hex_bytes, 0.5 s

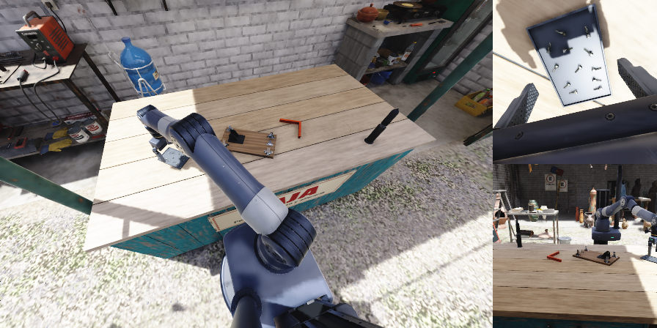R -382 652 527, 0 100 0, -42 0 -91, 108. Base. Camera 1469, 0 82 57, 100 0 0

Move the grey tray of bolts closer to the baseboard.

8058109447F97F57F2046800800800
